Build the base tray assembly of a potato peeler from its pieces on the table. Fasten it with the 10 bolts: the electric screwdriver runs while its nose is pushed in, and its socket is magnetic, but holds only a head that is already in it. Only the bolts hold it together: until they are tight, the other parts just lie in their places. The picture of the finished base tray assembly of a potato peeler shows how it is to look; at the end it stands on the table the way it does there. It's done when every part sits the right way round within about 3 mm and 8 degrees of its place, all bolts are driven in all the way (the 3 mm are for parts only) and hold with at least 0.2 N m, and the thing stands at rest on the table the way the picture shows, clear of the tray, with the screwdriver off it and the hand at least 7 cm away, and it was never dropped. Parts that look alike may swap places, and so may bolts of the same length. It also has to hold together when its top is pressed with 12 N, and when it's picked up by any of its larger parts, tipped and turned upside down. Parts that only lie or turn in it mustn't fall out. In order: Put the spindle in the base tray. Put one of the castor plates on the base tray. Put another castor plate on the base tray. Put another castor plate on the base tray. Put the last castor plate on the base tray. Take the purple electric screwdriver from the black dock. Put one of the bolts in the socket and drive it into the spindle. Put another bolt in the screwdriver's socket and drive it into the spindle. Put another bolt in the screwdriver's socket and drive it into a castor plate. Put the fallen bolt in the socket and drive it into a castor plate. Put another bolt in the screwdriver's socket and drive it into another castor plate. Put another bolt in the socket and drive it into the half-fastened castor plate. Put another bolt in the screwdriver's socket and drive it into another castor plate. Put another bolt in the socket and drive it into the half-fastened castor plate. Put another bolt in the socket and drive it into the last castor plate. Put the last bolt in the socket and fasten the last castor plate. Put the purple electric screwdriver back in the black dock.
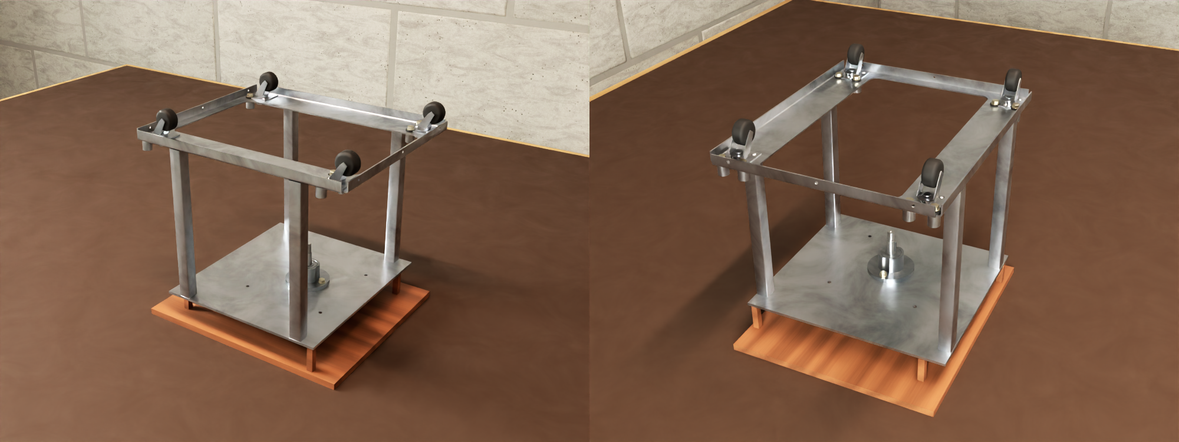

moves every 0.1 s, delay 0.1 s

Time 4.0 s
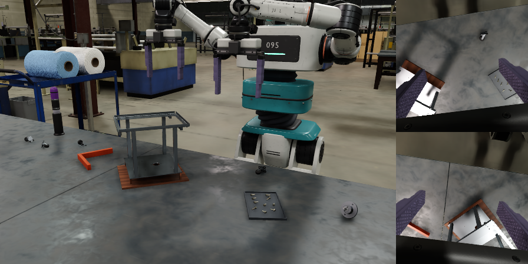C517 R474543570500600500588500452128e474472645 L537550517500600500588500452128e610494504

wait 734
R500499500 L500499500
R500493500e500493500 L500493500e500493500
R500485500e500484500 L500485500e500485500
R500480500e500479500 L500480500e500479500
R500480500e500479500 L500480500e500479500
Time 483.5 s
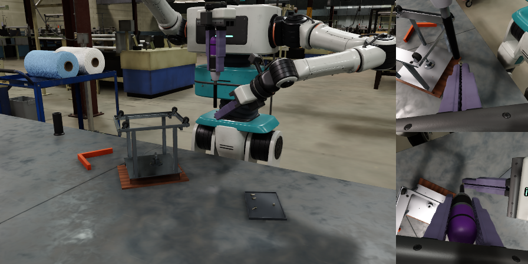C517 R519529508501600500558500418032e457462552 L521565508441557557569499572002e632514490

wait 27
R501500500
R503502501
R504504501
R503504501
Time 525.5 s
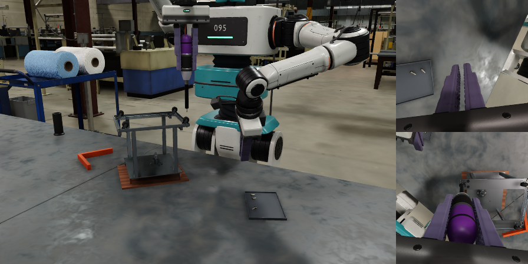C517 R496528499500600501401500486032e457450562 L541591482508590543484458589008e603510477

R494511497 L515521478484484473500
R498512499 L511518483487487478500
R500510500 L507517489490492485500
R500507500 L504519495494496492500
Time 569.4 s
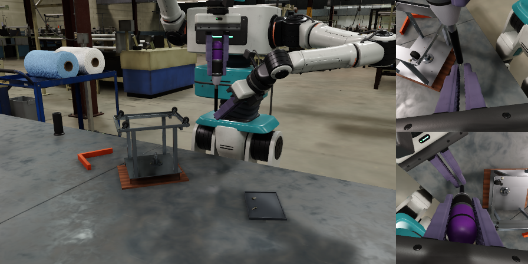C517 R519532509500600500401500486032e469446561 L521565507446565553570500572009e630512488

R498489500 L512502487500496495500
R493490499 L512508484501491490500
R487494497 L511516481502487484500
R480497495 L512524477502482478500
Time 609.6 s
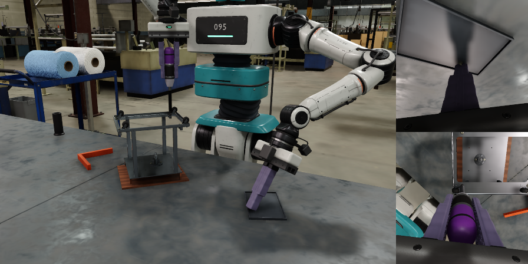C517 R481538533500600500401500484032e437445588 L540613449457586474553501415000e633525493

hold
hold
hold
hold
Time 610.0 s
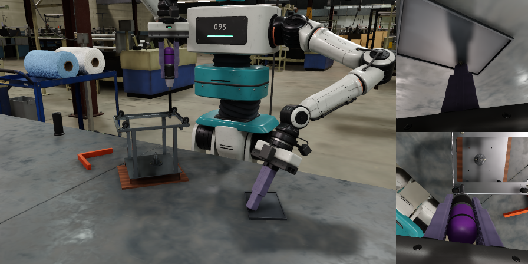C517 R481538533500600500401500484032e437445588 L540613449457586474553501415000e633525493

hold
hold
R500500500
R500501500
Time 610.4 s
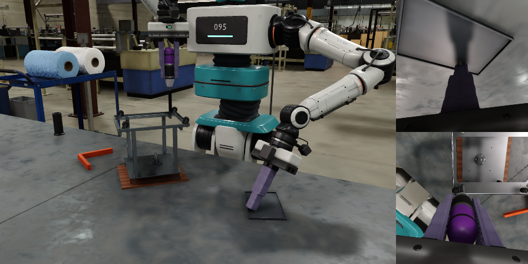C517 R481538533500600500401500484032e437445588 L540613449457586474553501415000e633525493

R499502500
R499502499
R500501499
hold
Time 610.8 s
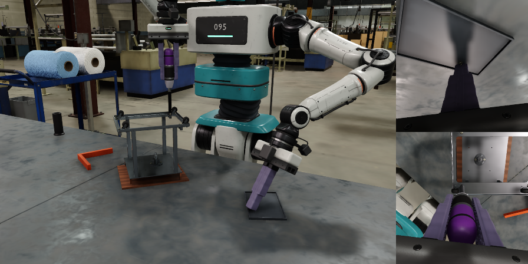C517 R481539532500600500401500484032e437446588 L540613449457586474553501415000e633525493

hold
hold
hold
hold
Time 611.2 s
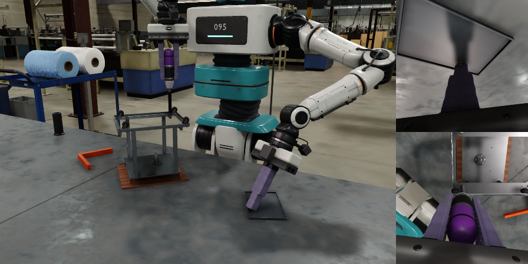C517 R481539532500600500401500484032e437446587 L540613449457586474553501415000e633525493

hold
hold
hold
hold
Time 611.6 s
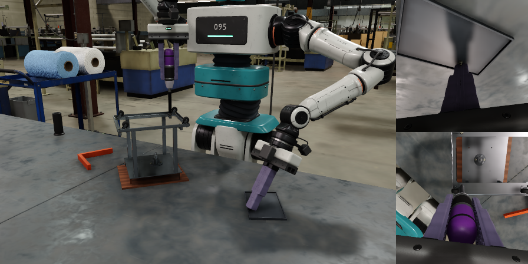C517 R481539532500600500401500484032e437446587 L540613449457586474553501415000e633525493

L500501500500500500514
L500501500500500500509
hold
hold
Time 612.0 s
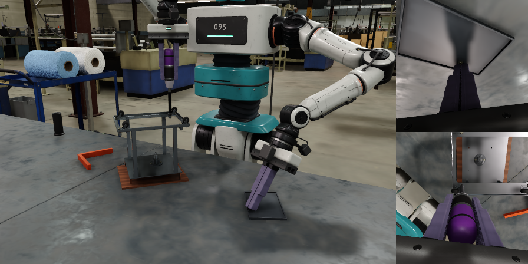C517 R481539532500600500401500484032e437446587 L540613449457586474552501415001e633525493

hold
hold
R500500500 L500500500
R500502500 L500495500
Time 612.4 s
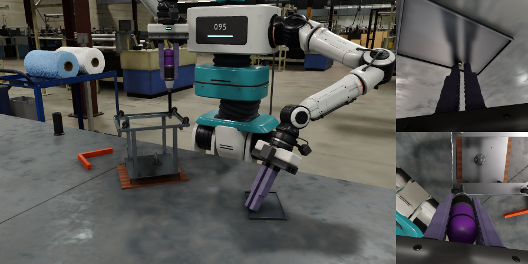C517 R481539532500600500401500484032e437446587 L540613449457586474553501415008e633525493

R500503500 L500489499
R500504501 L500480499
R500505501 L500476500
R500506500 L499481500
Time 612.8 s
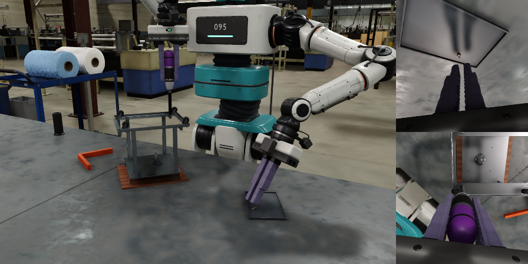C517 R481540533500600500401500484032e437446587 L540606449457586474553501415008e634523494

R500507500 L499488500
hold
hold
hold
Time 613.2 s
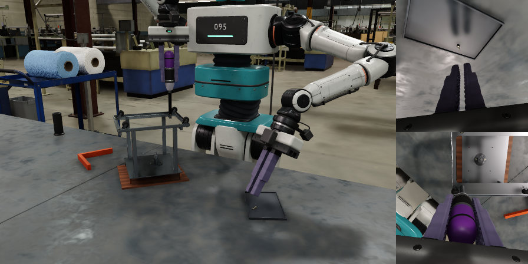C517 R481541533500600500401500484032e437446586 L540602449457586474553501415008e635520494

hold
hold
R500505500
L500499500
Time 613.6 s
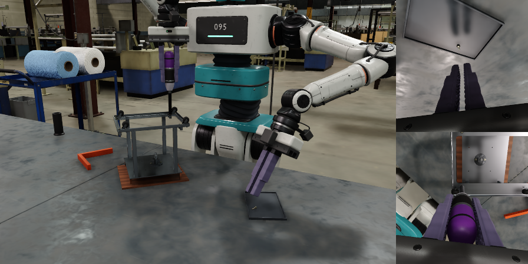C517 R481541533500600500401500484032e437446586 L540602449457586474553501415008e635520494

R500505500
L500500499
hold
R500505500
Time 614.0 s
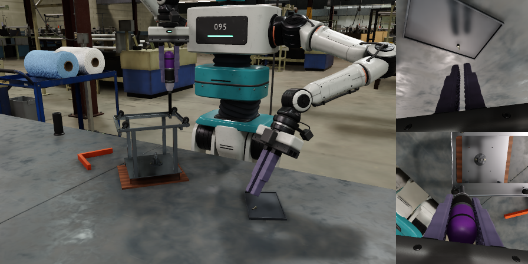C517 R481541533500600500401500484032e437446586 L540602449457586474553501415008e635520494

hold
hold
R500505500
hold
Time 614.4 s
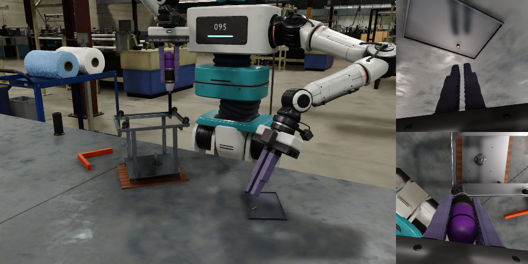C517 R481541532500600500401500484032e437446586 L540602449457586474553501415008e635520494

R500505500
hold
R500505500
hold
